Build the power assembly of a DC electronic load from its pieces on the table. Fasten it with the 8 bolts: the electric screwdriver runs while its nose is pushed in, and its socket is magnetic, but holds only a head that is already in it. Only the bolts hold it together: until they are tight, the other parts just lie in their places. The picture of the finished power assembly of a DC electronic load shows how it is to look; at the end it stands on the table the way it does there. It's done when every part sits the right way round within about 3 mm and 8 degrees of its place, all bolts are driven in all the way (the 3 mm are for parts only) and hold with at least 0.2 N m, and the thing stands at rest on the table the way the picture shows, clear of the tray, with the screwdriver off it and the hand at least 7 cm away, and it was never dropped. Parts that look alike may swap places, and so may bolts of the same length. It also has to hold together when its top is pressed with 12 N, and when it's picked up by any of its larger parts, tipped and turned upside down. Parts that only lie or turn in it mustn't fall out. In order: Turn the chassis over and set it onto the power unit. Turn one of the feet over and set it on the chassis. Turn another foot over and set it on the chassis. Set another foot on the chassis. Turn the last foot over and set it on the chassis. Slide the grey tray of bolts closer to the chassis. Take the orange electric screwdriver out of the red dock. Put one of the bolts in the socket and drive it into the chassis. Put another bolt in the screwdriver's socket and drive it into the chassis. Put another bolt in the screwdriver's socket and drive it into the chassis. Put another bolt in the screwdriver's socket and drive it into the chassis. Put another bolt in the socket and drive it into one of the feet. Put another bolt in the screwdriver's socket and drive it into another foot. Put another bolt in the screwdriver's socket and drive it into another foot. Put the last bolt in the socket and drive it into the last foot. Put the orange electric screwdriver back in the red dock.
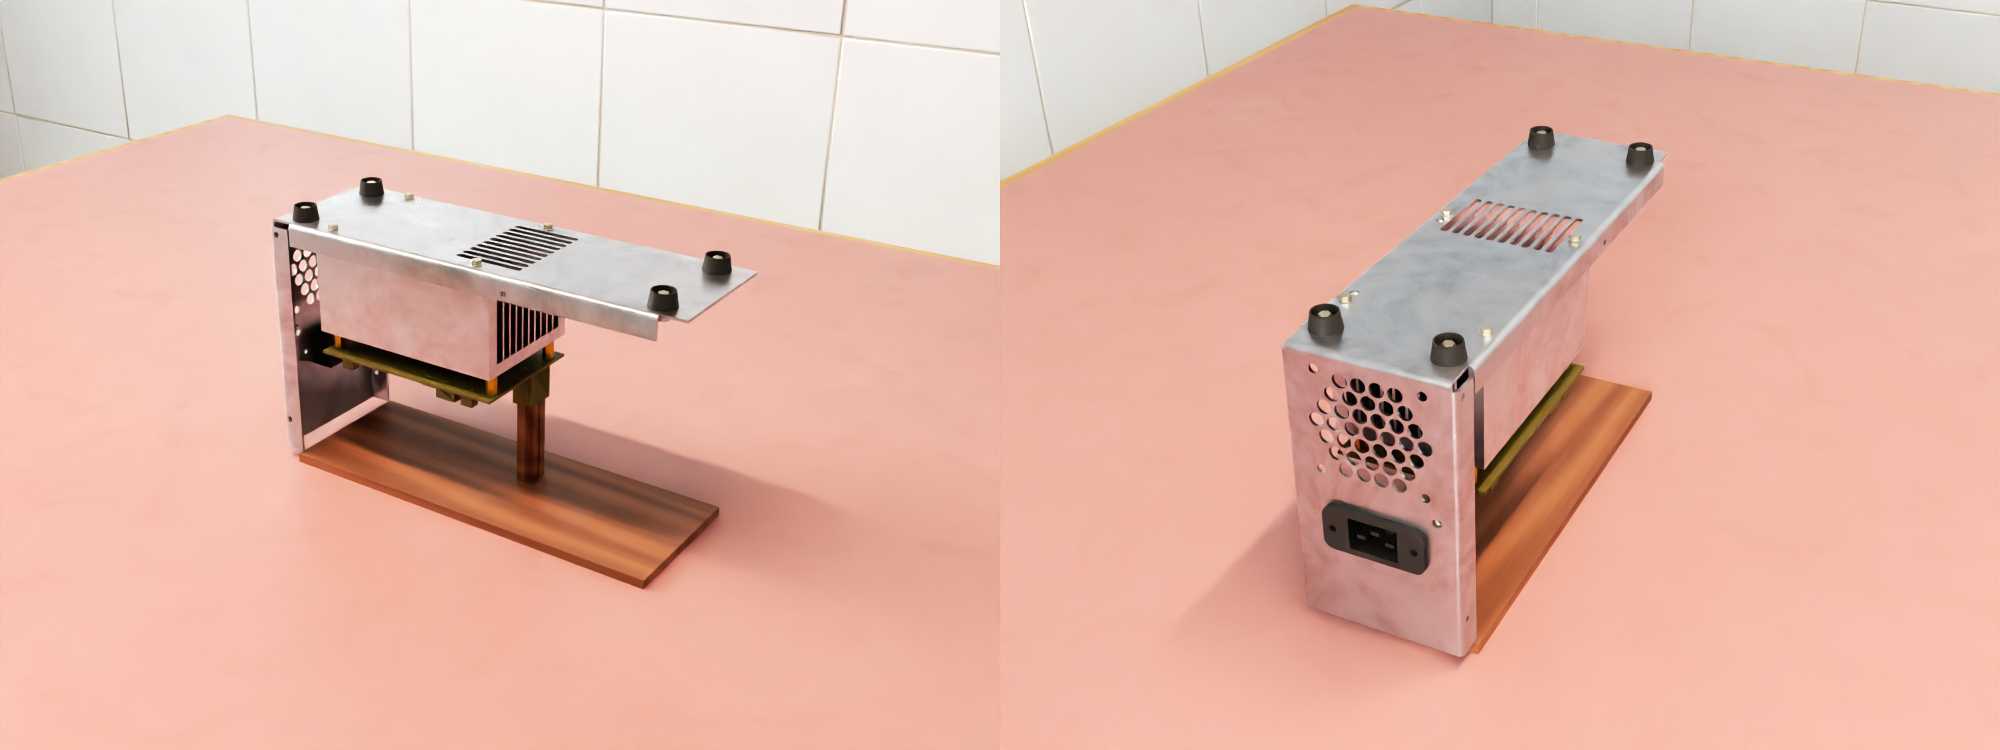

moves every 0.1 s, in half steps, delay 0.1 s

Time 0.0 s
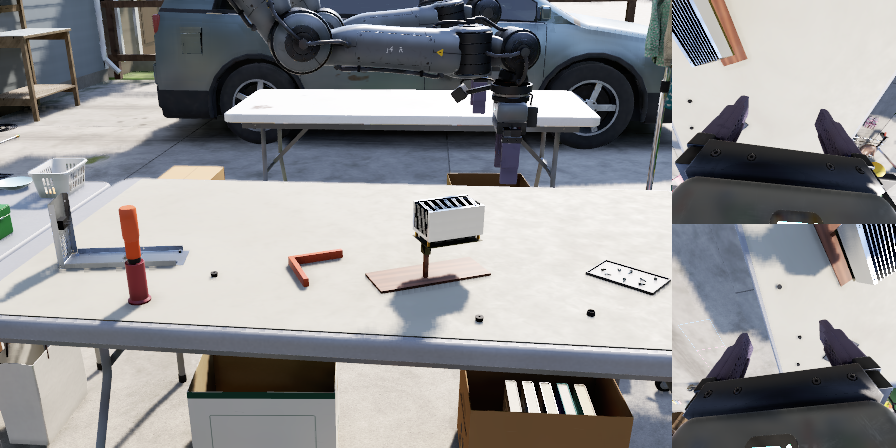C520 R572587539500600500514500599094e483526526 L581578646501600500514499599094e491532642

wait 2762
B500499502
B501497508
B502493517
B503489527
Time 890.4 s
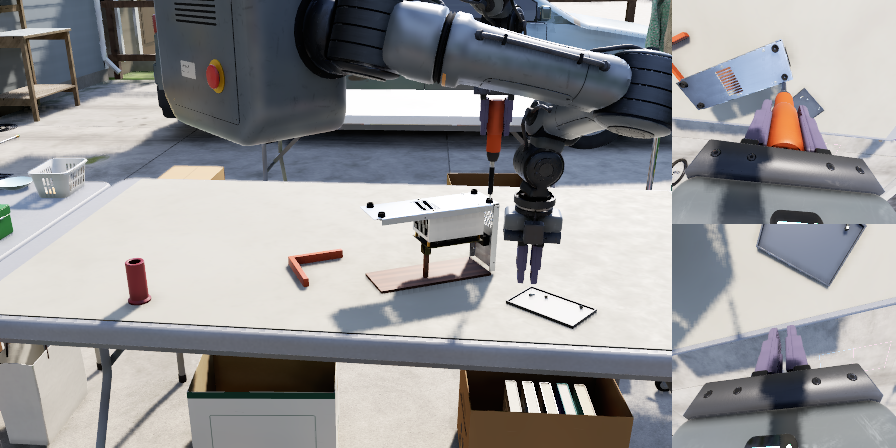C520 R582633525500600500598500479012e591538458 L579580589500600499598500480035e508489605

L503498513
L503500513
L502504509
L499506504
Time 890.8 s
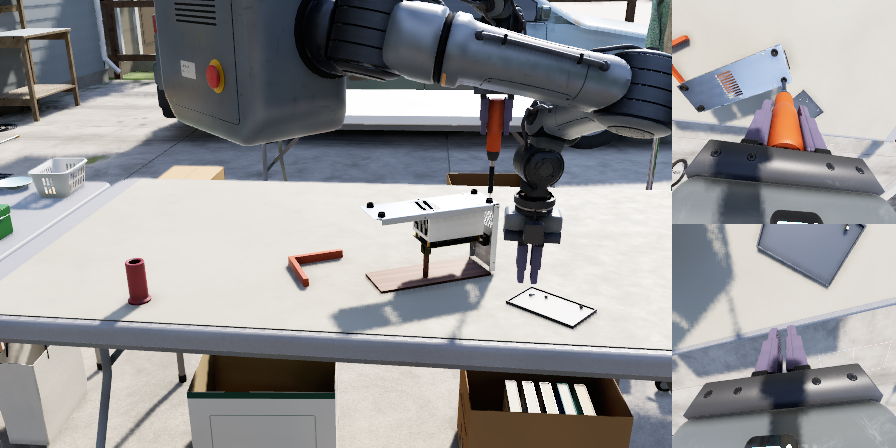C520 R582633525500600500598500479012e591538458 L580580591500600499598500480035e508489605

L498504501
L500502500
L502502501
hold
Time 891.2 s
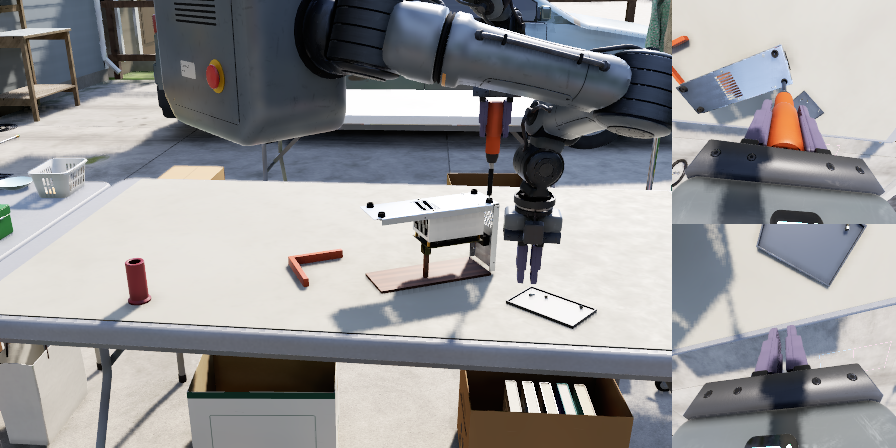C520 R582633525500600500598500479012e591538458 L579582592500600499598500480035e508490606

L500500500
hold
hold
hold
hold
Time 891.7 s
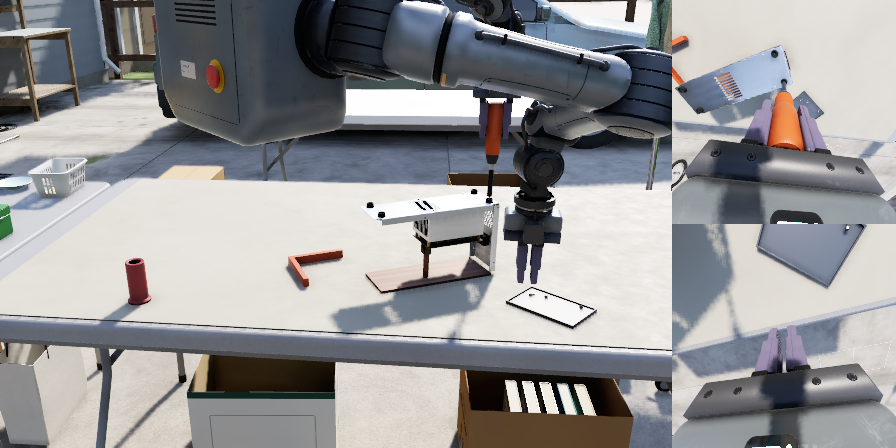C520 R582633525500600500598500479012e591538458 L579582592500600499598500480035e508490606

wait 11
L500500500
L502502501
L502504501
L502504501
L500504500
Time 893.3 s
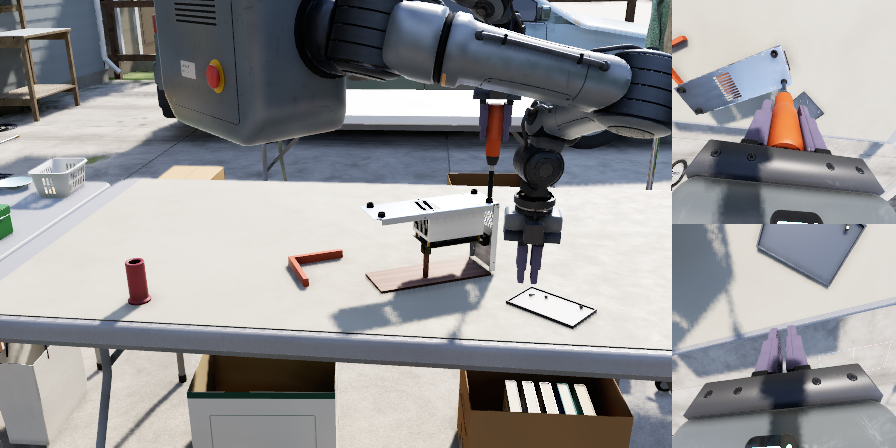C520 R582633525500600500598500479012e591538458 L580583592500600499598500480035e509491606

L499502502
L501500504
L499500504
L497500503
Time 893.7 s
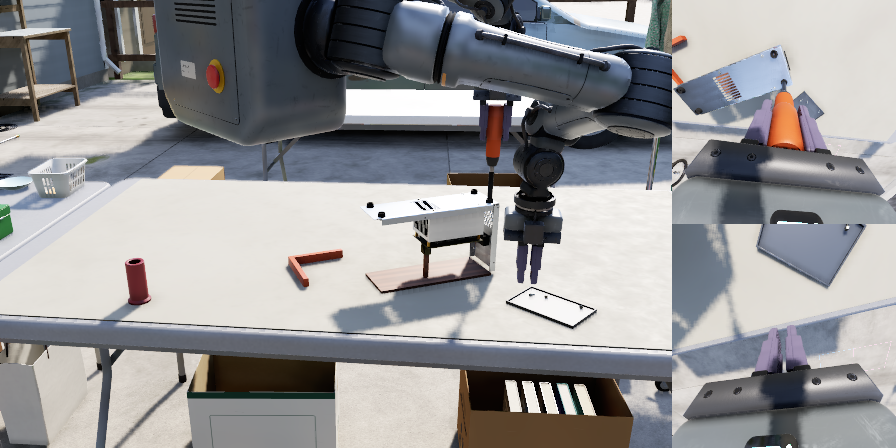C520 R582633525500600500598500479012e591538458 L580584592500600499598500480035e509491606

L496500499
L497500497
L501500498
L502500499
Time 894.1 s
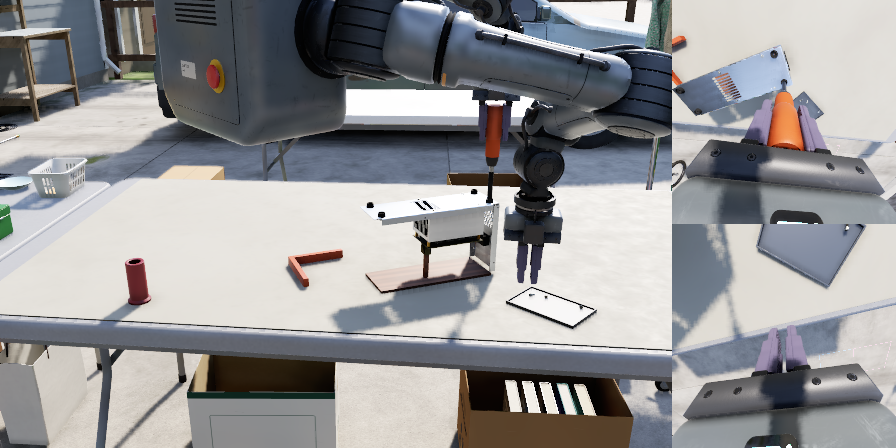C520 R582633525500600500598500479012e591538458 L579584592501600499598499480035e508491607

L504502499
L504502501
hold
L498500501
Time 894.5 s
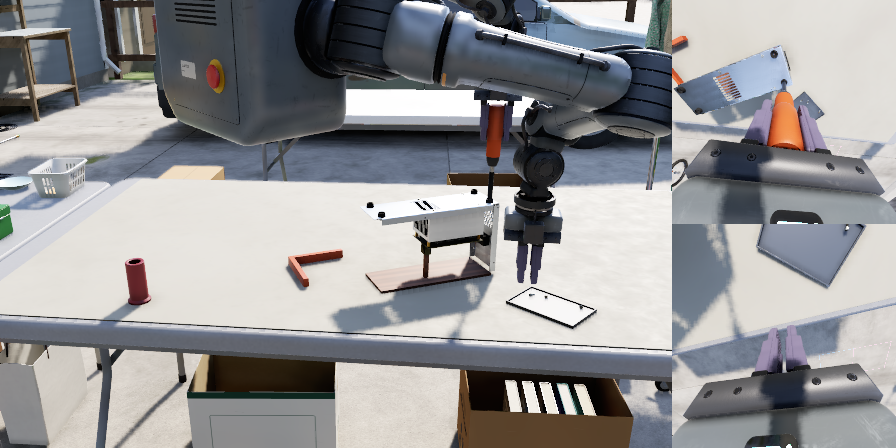C520 R582633525500600500598500479012e591538458 L580584592499600499598500480035e509491605

hold
hold
hold
hold
hold
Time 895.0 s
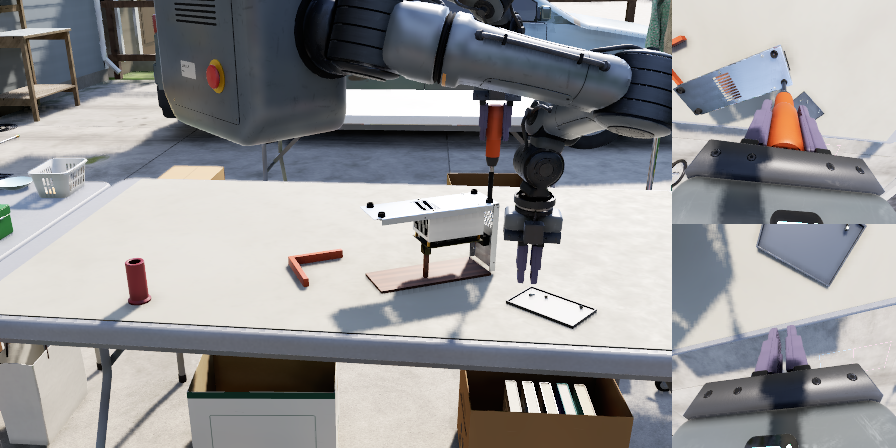C520 R582633525500600500598500479012e591538458 L579584592500600499598500480035e509491606

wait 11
L499502502
L499504502
L500506500
R500500500 L500508500
L500510500
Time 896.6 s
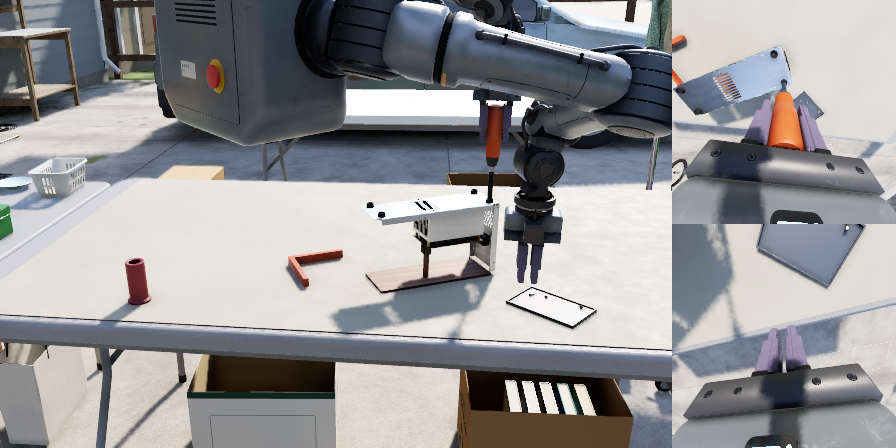C520 R582633525500600500598500479012e591538458 L580584592500600499598500480035e509492606

L500510500
hold
L498508499
hold
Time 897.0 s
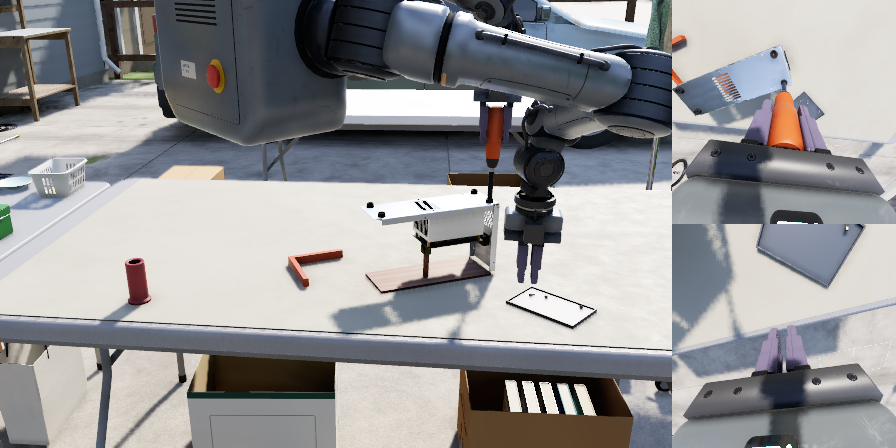C520 R582633525500600500598500479012e591538458 L580584592500600499598500480035e509492606

hold
L500508500
hold
hold
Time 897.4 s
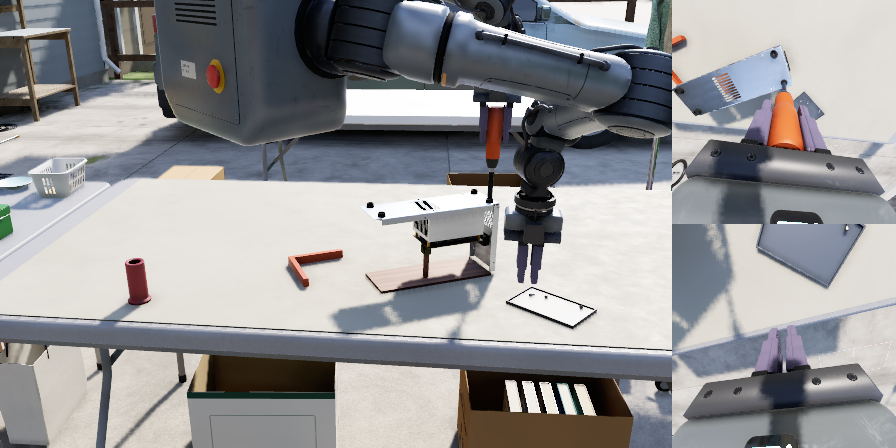C520 R582633525500600500598500479012e591538458 L580584592500600499598500480035e509492606

hold
hold
hold
hold
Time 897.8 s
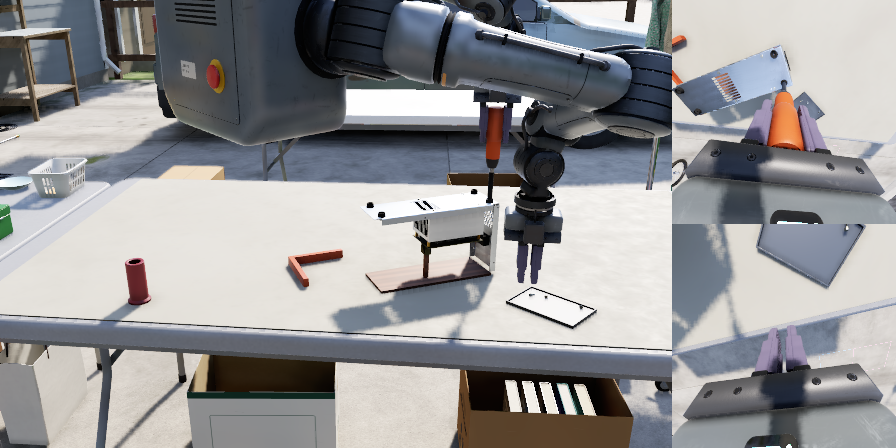C520 R582633525500600500598500479012e591538458 L580585592500600499598500480035e509492606

hold
L500508500
hold
hold
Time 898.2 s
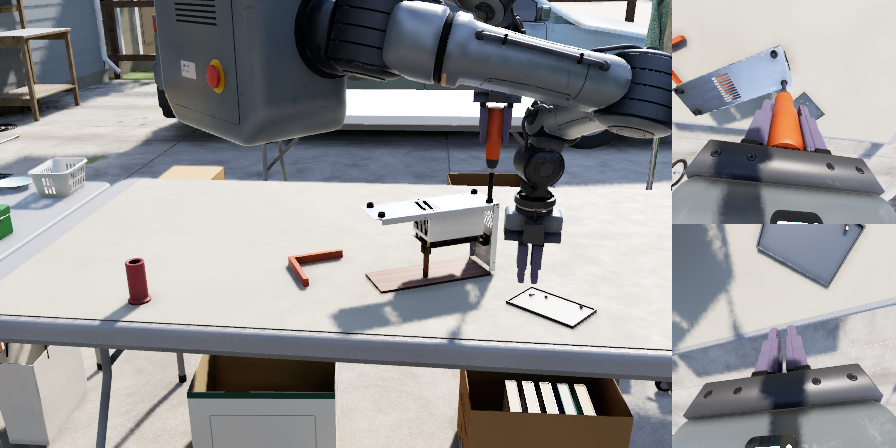C520 R582633525500600500598500479012e591538458 L580585592500600499598500480035e509492606

L500508500
hold
hold
hold
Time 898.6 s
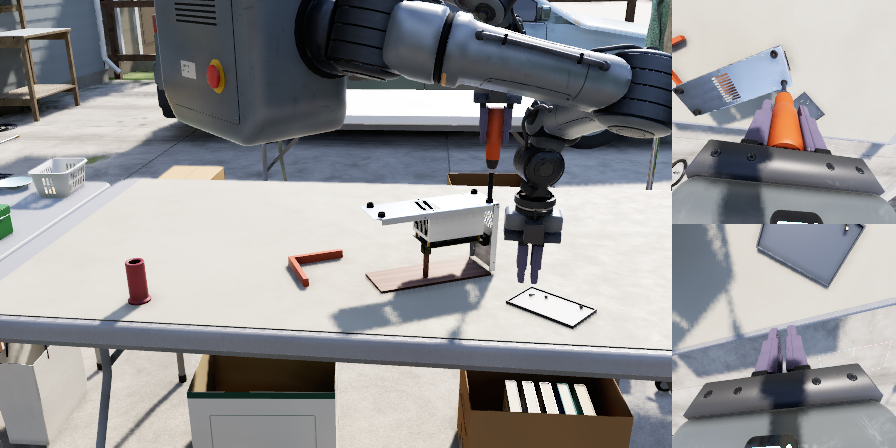C520 R582633525500600500598500479012e591538458 L580585592500600499598500480035e509492606

hold
hold
L500508500
hold
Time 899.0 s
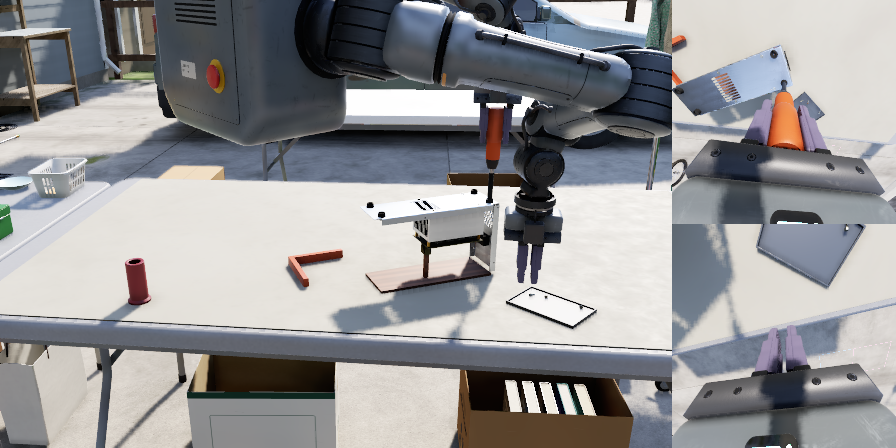C520 R582633525500600500598500479012e591538458 L580585592500600499598500480035e509492606

hold
L498508499
hold
L500508500
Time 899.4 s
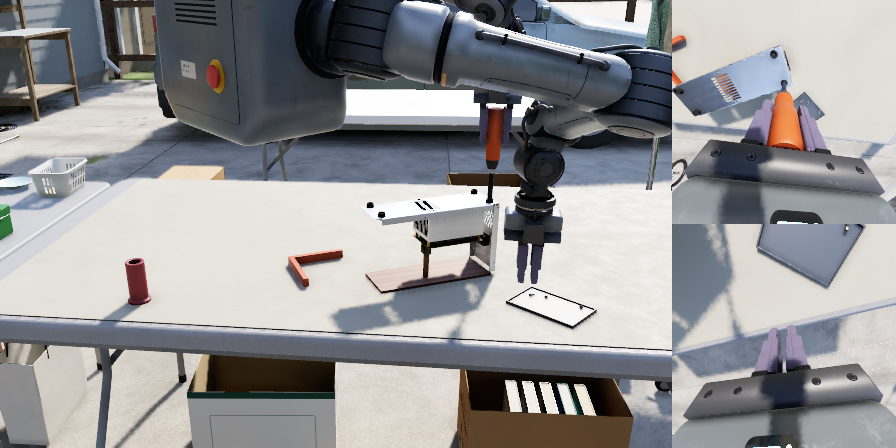C520 R582633525500600500598500479012e591538458 L580585592500600499598500480035e509492606

hold
hold
hold
hold
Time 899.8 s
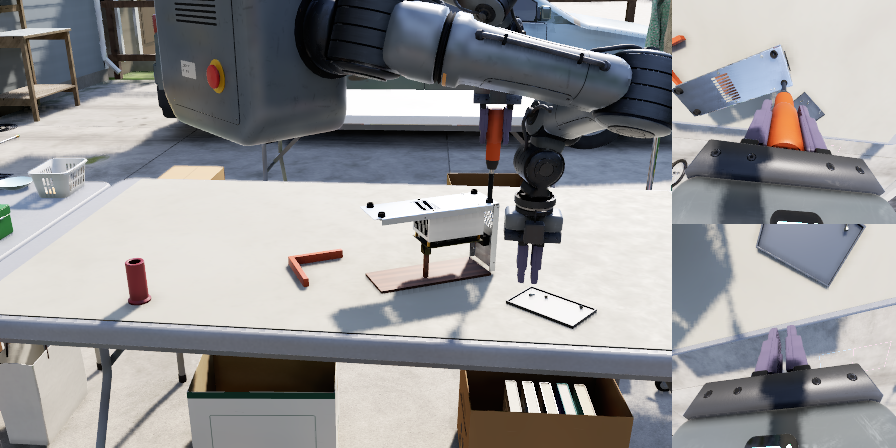C520 R582633525500600500598500479012e591538458 L580585592500600499598500480035e509492606

L500508500
hold
hold
hold
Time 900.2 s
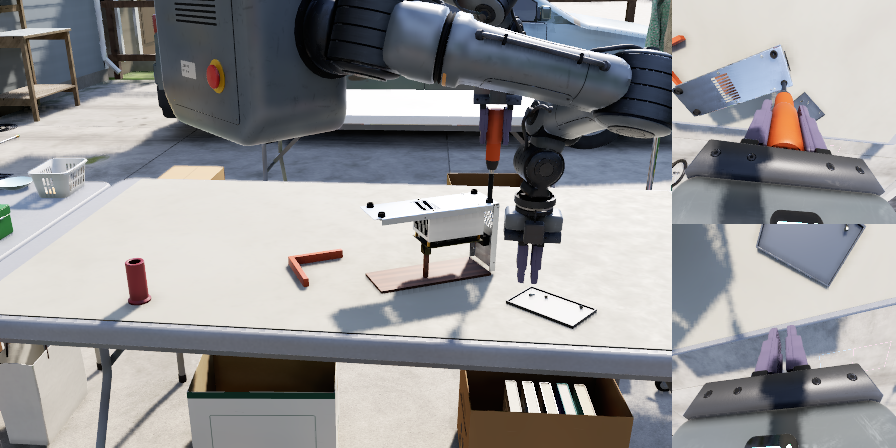C520 R582633525500600500598500479012e591538458 L580586592500600499598500480035e509493606

hold
hold
hold
hold
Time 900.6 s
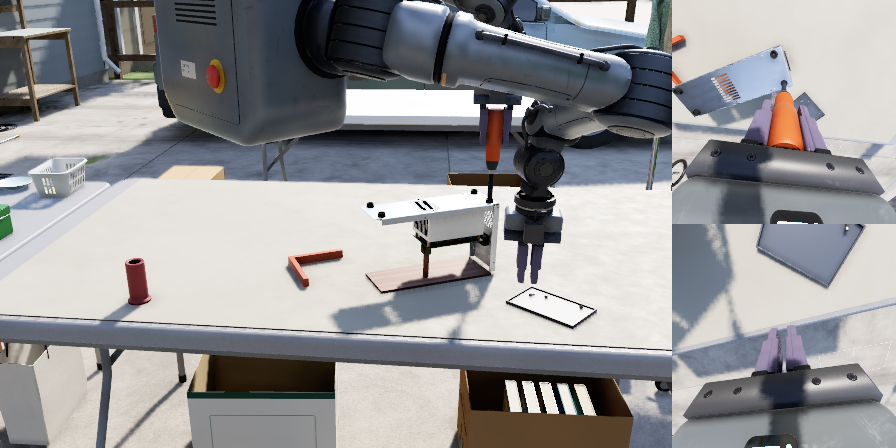C520 R582633525500600500598500479012e591538458 L580586592500600499598500480035e509493606

hold
hold
hold
hold
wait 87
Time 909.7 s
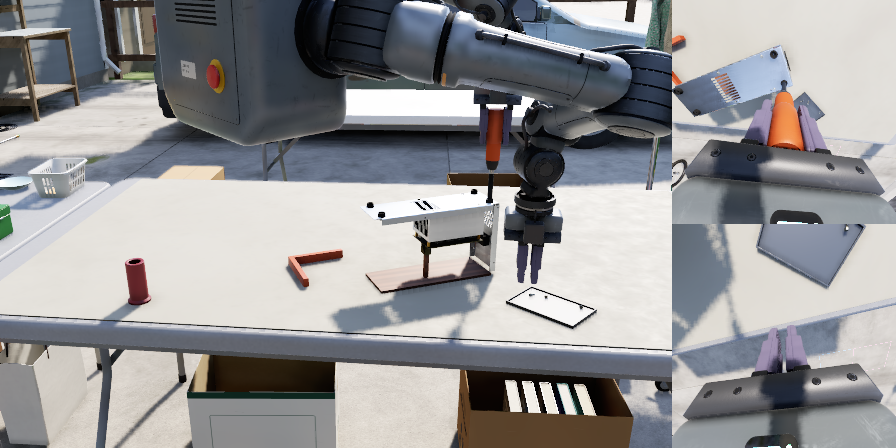C520 R582633525500600500598500479012e591538458 L580586592500600499598500480035e509493606

hold
hold
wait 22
R500500500500504500500 L498506499
R501502502500510500500 L500502500
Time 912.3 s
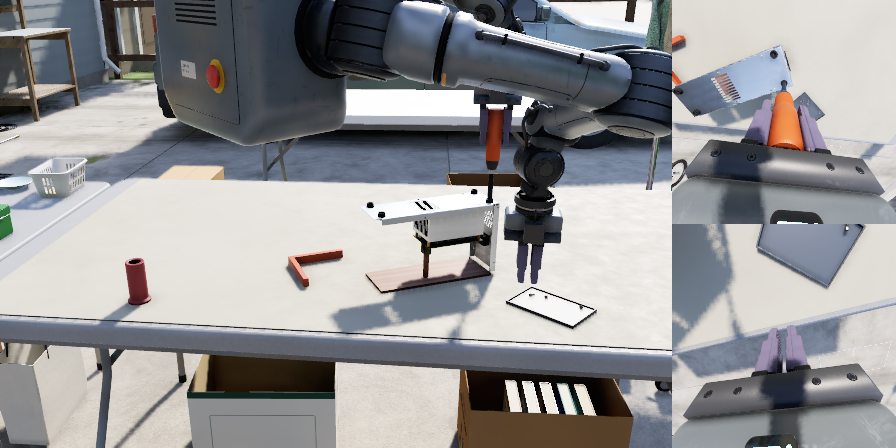C520 R582633525500600500598500479012e591538458 L580586592500600499598500480035e509493606

R502504507500520500500 L500498500
R503504511498536499500 L500492500
R506506516498550499500 L500484500
R509510521498558501500e504500526 L500474500
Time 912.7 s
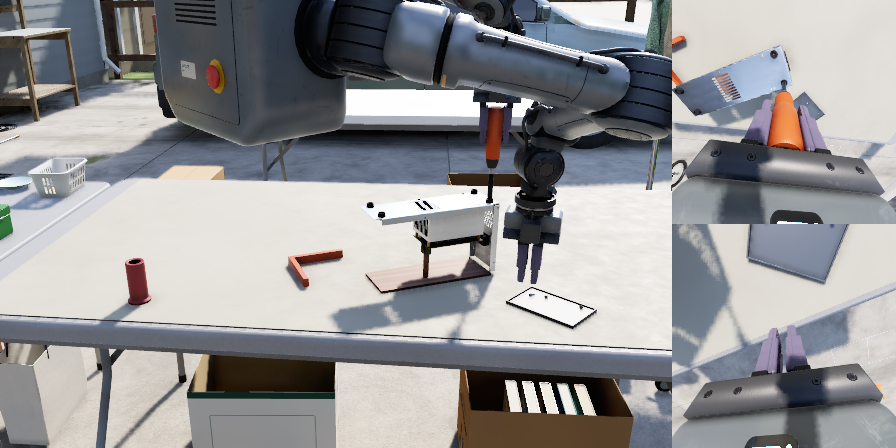C520 R583634527500600499591500458012e591539459 L579584592500600499598500480035e509492606

R510510523498564501500e507490531 L502466501
R510508523500568500500 L502466501
R510508523499568502500 L500470500
R509510523498568501500 L500476500
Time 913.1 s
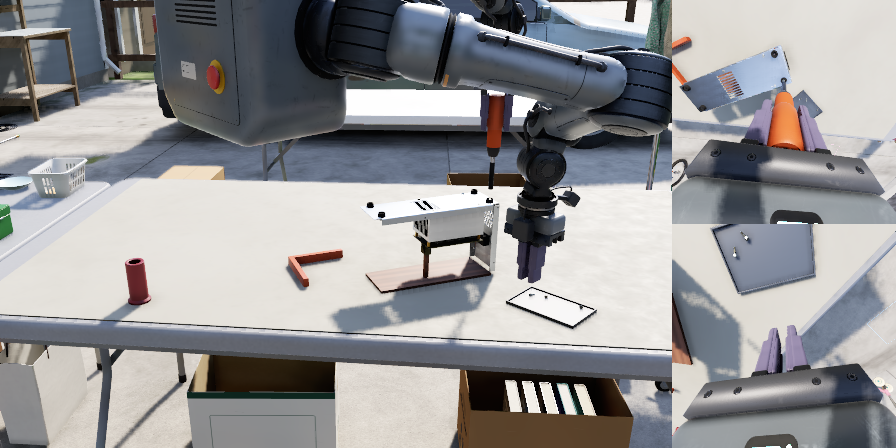C520 R585636532498600499560500420012e592539465 L580578592500600499598500480035e508489606

R510510525499568502503 L502482501
R510510523499568502500 L500490500
R510508523499568502500e497510518
R508508525499566502500
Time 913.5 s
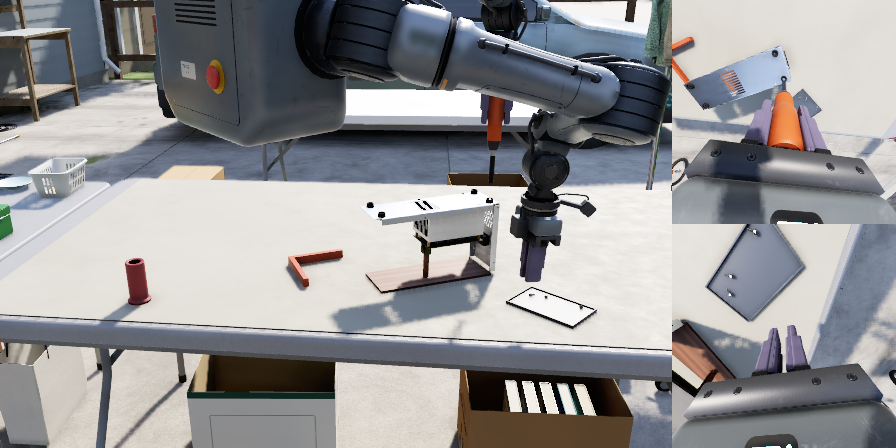C520 R588638537495600499511500401012e591543469 L580575592500600499598500480035e507487605

R510508525499566502496
R510508523502568501500
R510508523502568501500
R511510521501568502505
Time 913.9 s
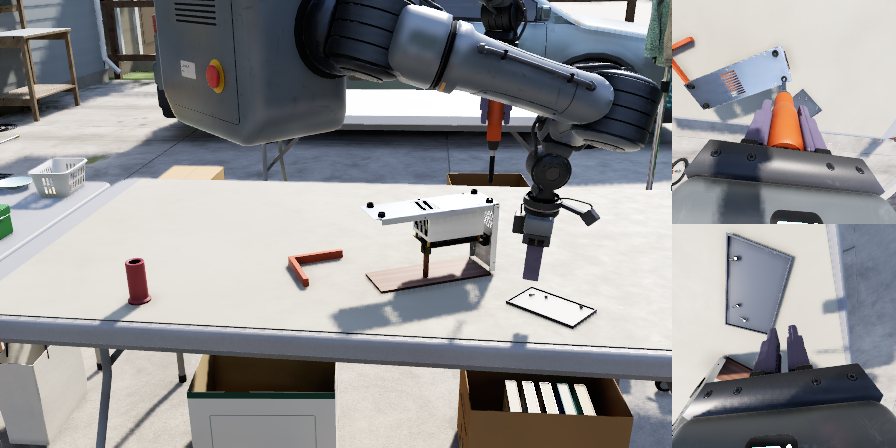C520 R590640543495600502460500408015e590546472 L579575592500600499598500480035e507487605

R510508523501568502500
R510506525502568501500
R510508525502568501500
R510510525502566501500
